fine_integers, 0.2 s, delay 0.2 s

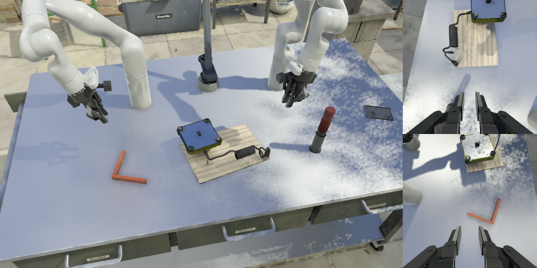R 360 -457 241, -1 35 -94, 100 0 -1, 31. L 409 206 237, 3 -24 -97, -99 -16 1, 20. Camera 1248 -285 1064, -66 13 -74, 20 98 0
35979,-45673,24052,-20227,-20289,-3557,3128,40893,20619,23678,22603,-19149,2742,1978

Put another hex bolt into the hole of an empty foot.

35977,-45675,24056,-20230,-20290,-3554,3128,40373,25380,23997,25980,-16591,1177,1977
